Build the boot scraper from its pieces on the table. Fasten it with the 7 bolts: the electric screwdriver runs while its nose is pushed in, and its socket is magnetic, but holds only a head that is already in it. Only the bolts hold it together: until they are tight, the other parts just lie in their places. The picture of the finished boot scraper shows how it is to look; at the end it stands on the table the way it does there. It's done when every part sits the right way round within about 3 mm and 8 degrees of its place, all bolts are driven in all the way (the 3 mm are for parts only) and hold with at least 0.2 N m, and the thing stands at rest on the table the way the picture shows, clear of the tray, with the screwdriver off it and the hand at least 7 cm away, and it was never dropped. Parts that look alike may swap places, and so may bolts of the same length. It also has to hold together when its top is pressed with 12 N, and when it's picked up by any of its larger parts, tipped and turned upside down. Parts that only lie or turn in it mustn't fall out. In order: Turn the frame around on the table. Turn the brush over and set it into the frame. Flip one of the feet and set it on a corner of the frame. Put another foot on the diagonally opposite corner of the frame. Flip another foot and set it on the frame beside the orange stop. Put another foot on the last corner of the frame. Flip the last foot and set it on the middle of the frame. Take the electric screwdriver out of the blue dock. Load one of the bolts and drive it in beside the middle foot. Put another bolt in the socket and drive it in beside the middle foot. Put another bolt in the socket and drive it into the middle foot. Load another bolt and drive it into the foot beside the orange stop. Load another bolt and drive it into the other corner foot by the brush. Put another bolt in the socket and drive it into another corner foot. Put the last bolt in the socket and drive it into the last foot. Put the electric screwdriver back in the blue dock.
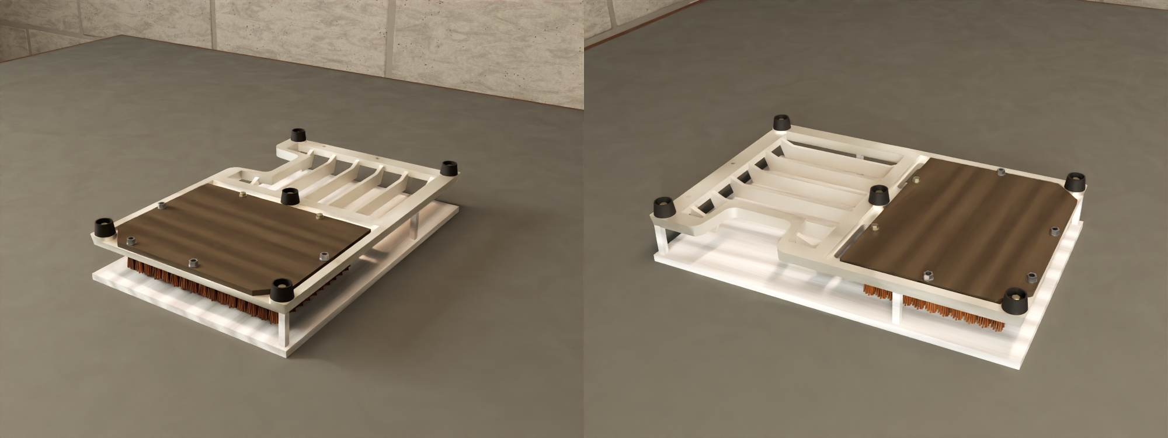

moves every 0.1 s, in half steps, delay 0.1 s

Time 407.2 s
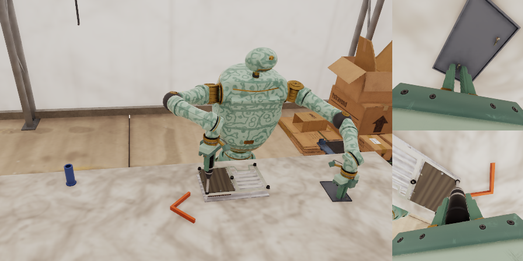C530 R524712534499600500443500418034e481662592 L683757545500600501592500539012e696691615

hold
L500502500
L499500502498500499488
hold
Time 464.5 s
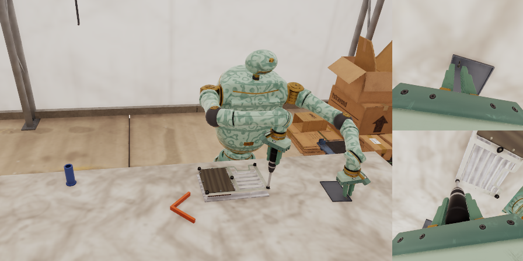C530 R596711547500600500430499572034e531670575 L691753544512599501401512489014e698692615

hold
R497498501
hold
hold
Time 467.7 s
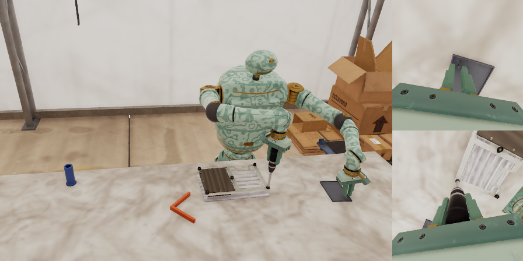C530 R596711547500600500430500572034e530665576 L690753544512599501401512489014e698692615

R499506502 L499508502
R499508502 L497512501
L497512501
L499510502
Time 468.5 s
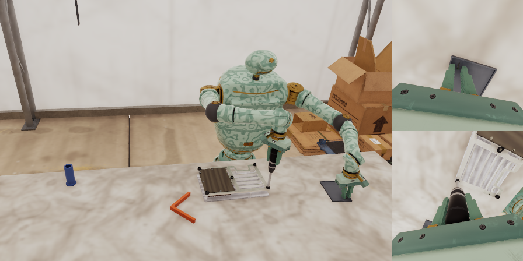C530 R596711547500600500430500572034e530665576 L690757545512599500401512489014e698694615

hold
hold
hold
hold
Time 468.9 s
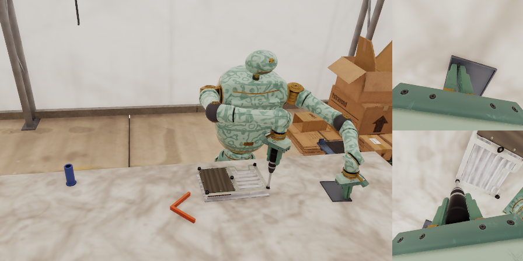C530 R596712547500600500430500572034e530665576 L690757545512599500401512489006e698694615

R500506500
hold
R499506502 L500498500
L497496501
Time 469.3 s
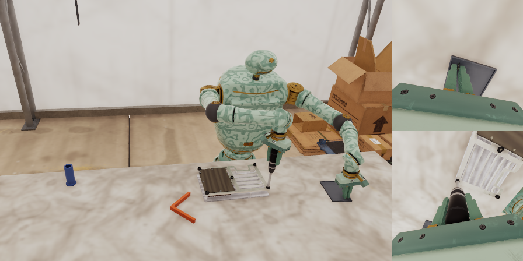C530 R596712547500600500430500572034e530665576 L690757545512599500401512489006e698694615

L496494505
L494494511
L493498514
R499506502 L493502513
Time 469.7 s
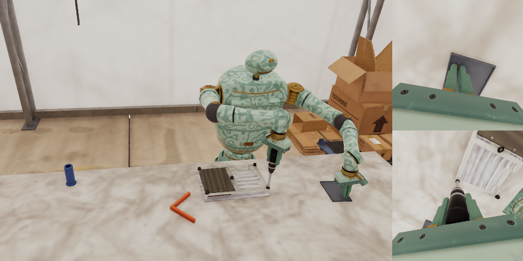C530 R596712547500600500430500572034e530665576 L689756547512599500401512489006e699694617

L495504507502500501500
hold
L499500502500500500514
R499506502 L500500500500500500506
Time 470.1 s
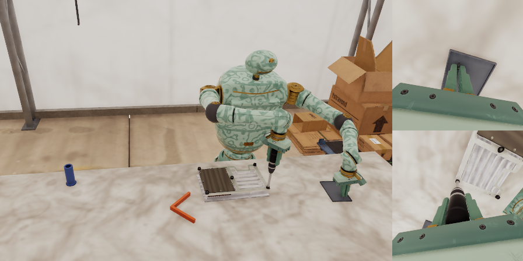C530 R596712547500600500430500572034e530666576 L689756547512599501401512489013e700694617

hold
hold
R498506499
L501498498499500502500
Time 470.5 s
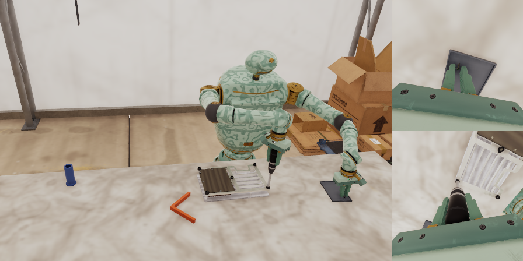C530 R596712547500600500430500572034e530666576 L689757547512599501401512489012e700694617

L500498494498500506500
R499506502 L500500489499500510500
L501500485499500515500
L500500487499500515500
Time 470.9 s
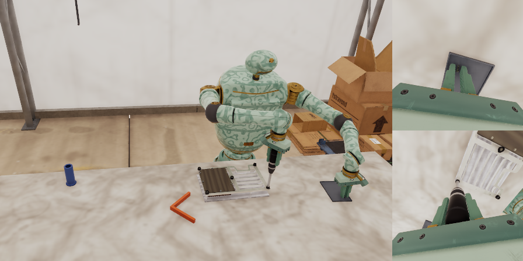C530 R596712547500600500430500572034e530666576 L689757545505600500401505489012e699694616

R500508500 L501502492499500510500
L502502494
L501502498499500502500
L500500500
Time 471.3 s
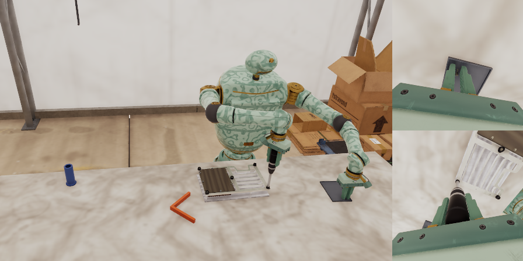C530 R596713547500600500430500572034e530666576 L689757544500600500401500489012e698695616

hold
hold
hold
L500500500500500500488
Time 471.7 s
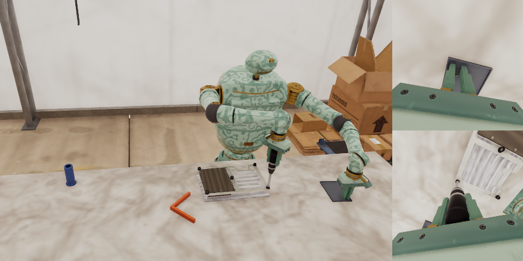C530 R596713547500600500430500572034e530666576 L689757544500600499401500489012e698695616

hold
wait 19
R499504502 L500498500
R499500502 L500492500
R499494502 L497484501500498500500
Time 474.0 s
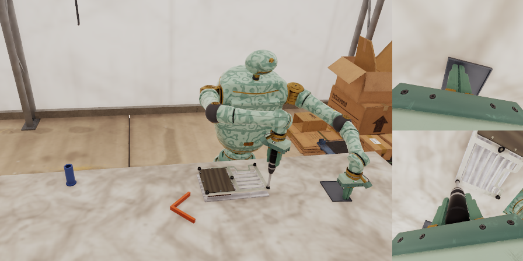C530 R596713547500600500430500572034e530666576 L689757544500600500401500489002e698695616

R499486502 L490476503501494504500
R505474504 L477472505500486511500
R514452509 L459470509501476522500
R527440518 L438474512501466532500
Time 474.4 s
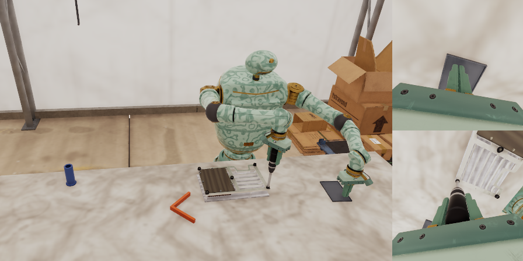C530 R596709547500600501430499572034e532662576 L686752544494600499402494481002e700694617

R542432525 L421480514502456541500
R549434530 L412480513505450546500e508546524
R550440533 L410480515509448548500
R542456530 L408480514514450550500
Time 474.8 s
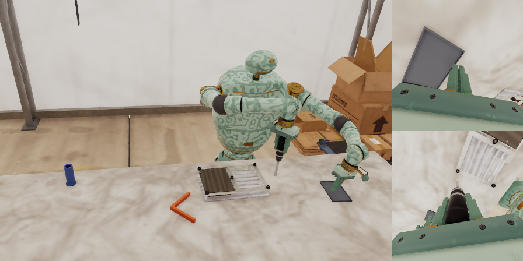C530 R605695553499600501430499572034e542653580 L669747547465593495420467449002e701702622

R529476519 L408478514517454553500
R516494510 L406476513522456552500
R505502504 L408476514526458554500
R499502502 L411476513528460552500
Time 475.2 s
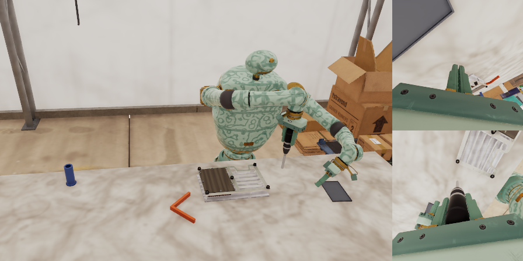C530 R611691556499600500430499572034e546652582 L649743550435575489459454421002e699714626

L411474513530464553500
L410474515534470554500
L410474515538474556500
L414474514538476554500e441570522
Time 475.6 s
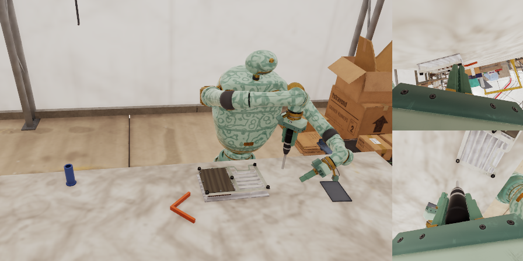C530 R611692556500600500430499572034e545652581 L630738553414548485498467406002e691728630

L421476514537480551500
L434480513531486543500
L452484510522490533500
L472488507512494519500
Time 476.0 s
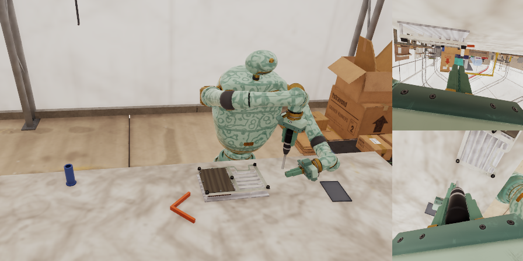C530 R611692556500600500430499572034e545652581 L614733555404520482518495402002e680739635

L488494504506498508500
hold
hold
hold
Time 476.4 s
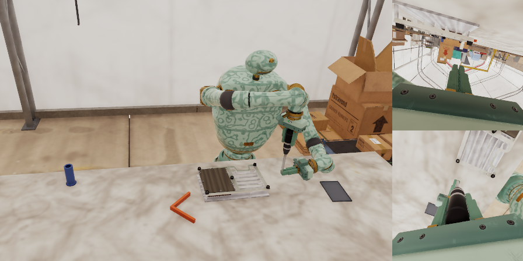C530 R611692556500600500430499572034e545652581 L611732556403515481519500402002e678740635

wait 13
R499498502
R500502500
R500508500
R500508500
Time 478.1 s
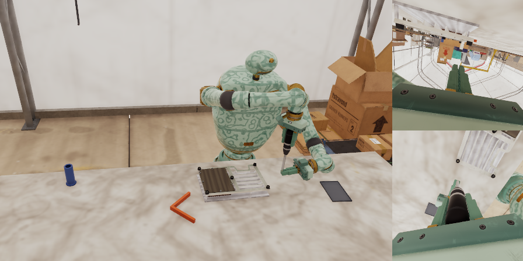C530 R611693556500600500430499572034e545653581 L612732556403515481519500402002e678740635

R499504502500498500500
R499498502498482499500
R499496502498464499500
R500496500500456500500
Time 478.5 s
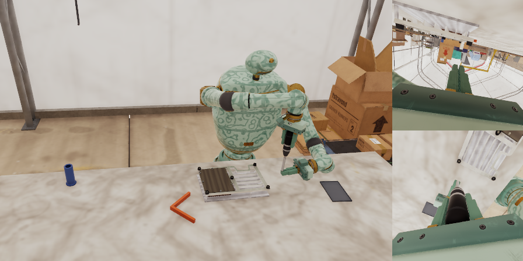C530 R611694556500600500421500561034e545653581 L612732556403515481519500402002e678740635

R501498503500456500500
R501498504500456500500
R499498504500454500500
R497496501500454500500
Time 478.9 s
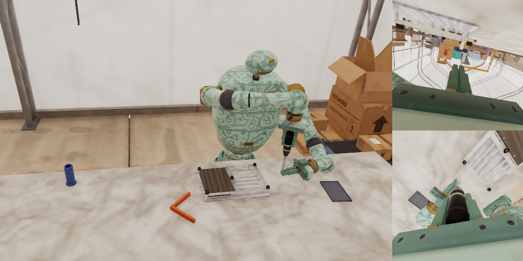C530 R611694556500600500405500531034e545652581 L611732556403515481519500402002e678740635

R498498499500454500500
R500498500500454500500
R499498502498452499500
R499496504499450497500
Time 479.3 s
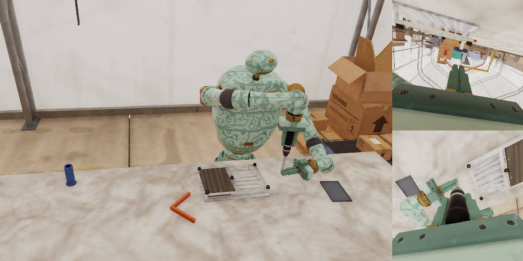C530 R611694556499600500400499495034e545651582 L612732556403515481520500402002e678740635

R499496502501450498500
R500498500500450500500
R499498502500450500500
R499496502499450497500
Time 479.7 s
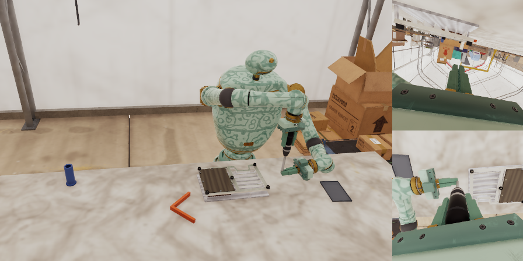C530 R611694555499600500409500458034e545650582 L612732556403515481519500402002e678740635

R499496502501450498500
R501498503500450500500
R502498501500450500500
R499498502501454498500
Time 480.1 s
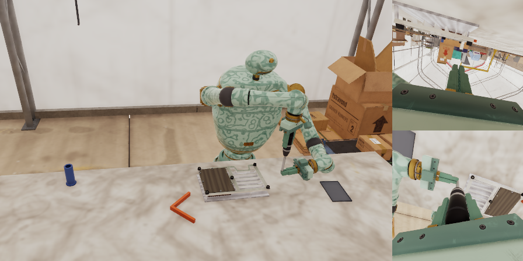C530 R612694555499600500432500427034e545649583 L612732556403515481519500402002e678740635

R499498502501460498500
hold
R501498503501502498500
hold
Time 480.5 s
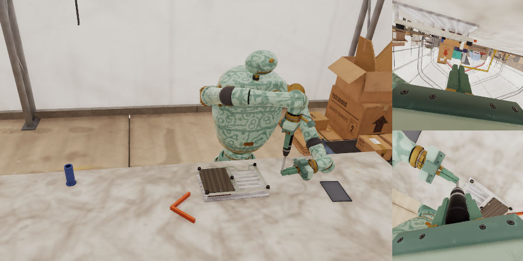C530 R612694555500600500444500417034e545648583 L612732556403515481519500402002e678740635

R499496502501504498500
hold
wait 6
R501496503
R501494503
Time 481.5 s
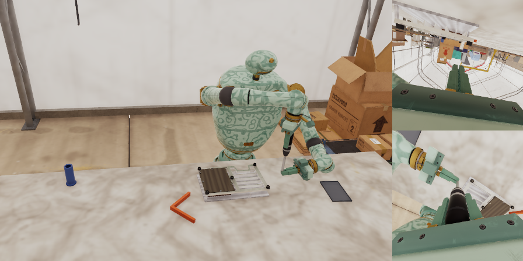C530 R611694555500600500443500418034e545648583 L612732556403515481519500402002e678740635

hold
R500498500
R500500500
R499500502499510502500
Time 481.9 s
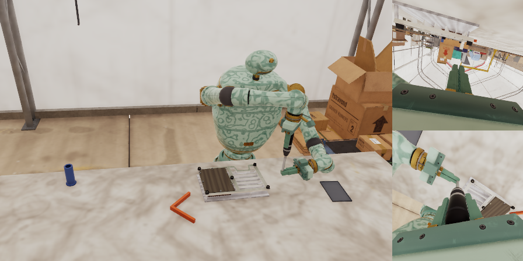C530 R612694555500600500443501418034e545648583 L611732556403515481519500402002e678740635

R497500501499528502500e498510495
R497500501500542500500
R501498503500546500500
R502496505500546500500
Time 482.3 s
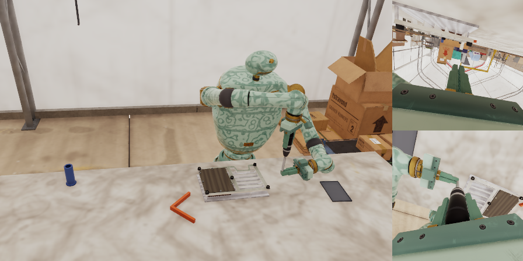C530 R611694555500600500422500437034e545650582 L611733556403515481519501402002e679741635

R501498504500544500500
R497500501500544500500
R498500499500546500500
R499498502500548500500
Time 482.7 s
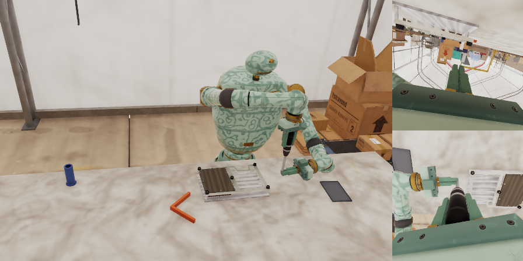C530 R611694555500600500406500467034e545651582 L611733556403515481519500402002e679741635

R501498503500548500500
R501500503500548500500
R501500503500550500500
R499498504500550500500
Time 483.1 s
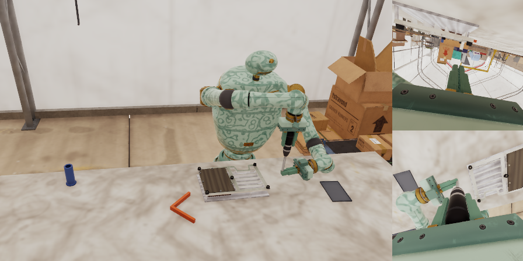C530 R612694555500600500400500504034e545652582 L612732556403515481519500402001e679741635

R499498504500550500500
R499500502500550500500
R501500503500550500500
R501498503500550500500
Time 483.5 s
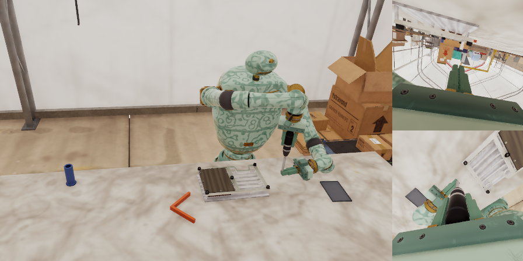C530 R611694556500600500409500541034e545652581 L611733556403515481519500402001e679741635

R499498502500550500500
R499500502500548500500
R499500502500544500500
R501500503500528500500
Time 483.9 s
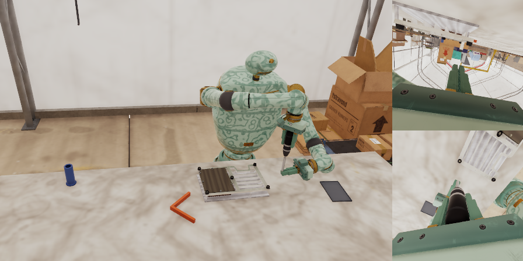C530 R611694556500600500430500571034e545653581 L611732556403515481519500402002e679741635

R500498500500506500500
R500498500500494500500
hold
R499500502500498500500
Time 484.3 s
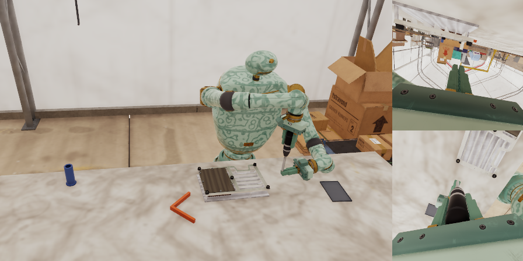C530 R612694556500600500431500572034e546653581 L612732556403515481520500402002e679741635

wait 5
R499498502
R499494502
R499492502
hold
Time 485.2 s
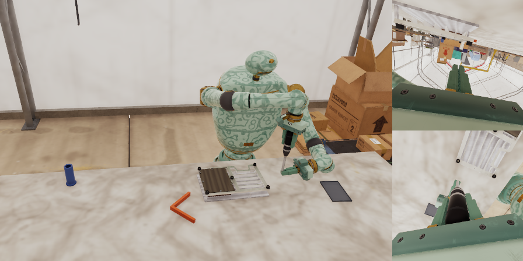C530 R611694556500600500430499572034e545653581 L611732556403515481519500402002e679741635

R499494502
hold
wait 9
R499498502
R499500502
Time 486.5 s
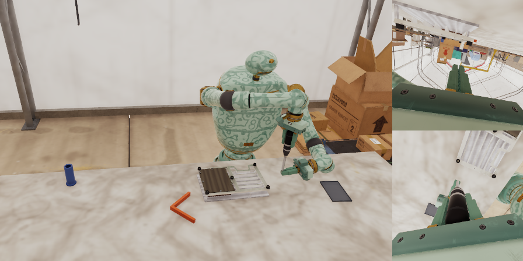C530 R611694556500600500430499572034e545653581 L611732556403515481519500402002e679741635

R499502502500492500500
R497500501500474500500
R497498501500460500500
R499496502500456500500
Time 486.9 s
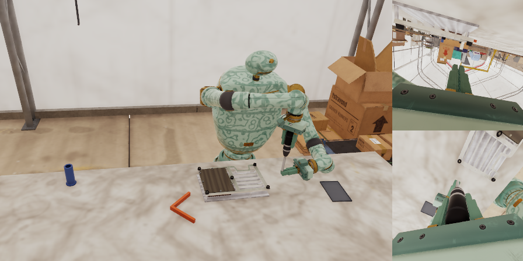C530 R611694556500600501419499559034e545653581 L611732556403515481520500402002e679741635

R501496503498454499500
R501496504498454499500
R499498504500456500500
R499498502501456498500
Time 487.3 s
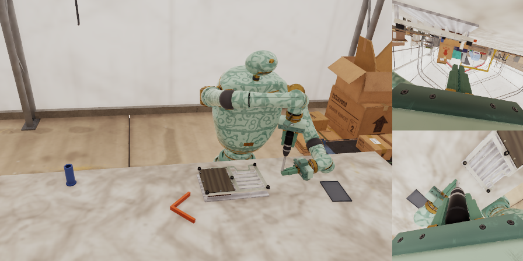C530 R611694556499600500404499528034e545651582 L612732556403515481519500402002e679741635

R500498500501454498500
R500498500501452498500
R501498503500450500500
R501498503498450499500
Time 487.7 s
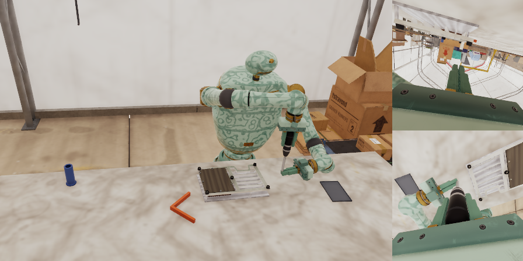C530 R611694556499600500400499491034e545650582 L612732556403515481519500402002e679741635

R499496502499450497500
R498496499501450498500e497504497
R500498500501450498500 Le496498501
R502498501500450500500
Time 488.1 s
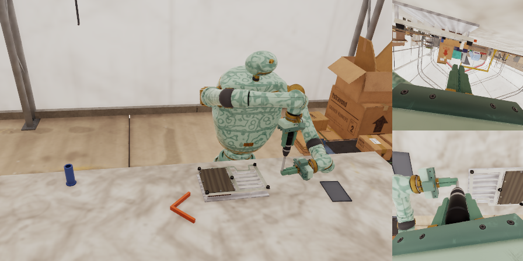C530 R611694555500600500411500455034e545650582 L612733556403515481520501402002e678741635

R501496504498450499500
R499500502501450498500
R499500497501452498500
R500498500501456498500
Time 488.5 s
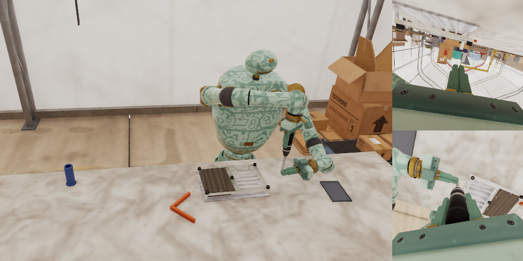C530 R611694555499600500434500425034e545649583 L612733556403515481520500402001e678740635

R501498504499466497500
R501498504498488499500
R499498502501506498500
R500498500
